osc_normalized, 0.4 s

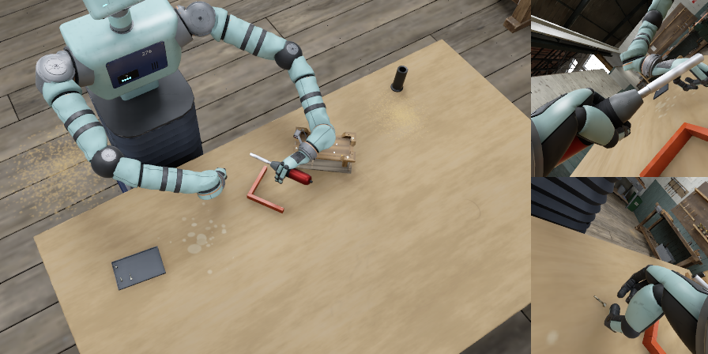R 453 76 29, -1 0 -100, -66 76 0, 6, tips 15 26 90, 15 53 92, 5 37 62. L 575 228 112, 12 -63 -77, -24 73 -64, 0, tips 12 -34 102, 17 -39 103, 4 -34 101. Base. Camera 1260 -231 1492, -44 27 -86, 51 86 0

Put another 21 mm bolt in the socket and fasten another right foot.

[-0.002, 0.002, -0.009, 0.011, 0.003, 0.014, 0.84, 0.000, 0.000, 0.000, 0.000, 0.000, 0.000, 0.000, 0.000, 0.000, 0.000, 0.000, 0.000, 0.000, 0.000, 0.000, 1.00, 0.007, -0.007, -0.007, 0.000, 0.000, 0.000, 0.000, 0.000, 0.000, 0.000, 0.000, 0.000]
